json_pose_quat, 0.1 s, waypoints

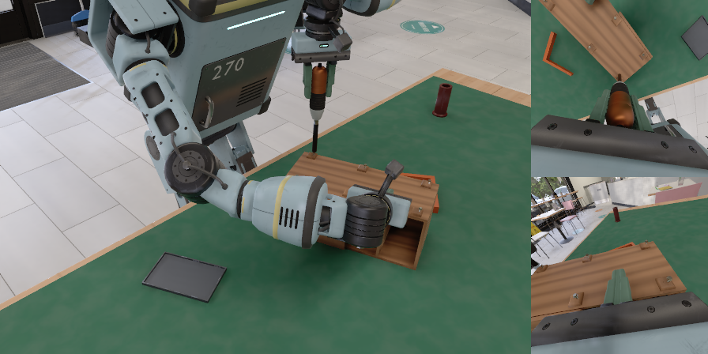R 545 -7 151, -32 87 -37, 94 35 0, 0. L 341 -1 310, 0 0 -100, -57 -82 0, 33. Base. Camera 945 -726 752, -59 56 -58, 69 72 -1
{"right": {"position": [0.545, -0.007, 0.151], "rotation": [0.460, -0.470, -0.681, -0.322], "gripper": 0.000}, "left": {"position": [0.341, -0.001, 0.310], "rotation": [0.000, 0.954, -0.300, 0.000], "gripper": 0.033}, "base": [0.000, 0.000, 0.000]}

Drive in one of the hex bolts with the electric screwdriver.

{"right": {"position": [0.544, -0.007, 0.146], "rotation": [0.458, -0.476, -0.682, -0.315]}, "left": {"position": [0.337, 0.004, 0.308], "rotation": [0.000, 0.953, -0.303, 0.001], "gripper": 0.023}}
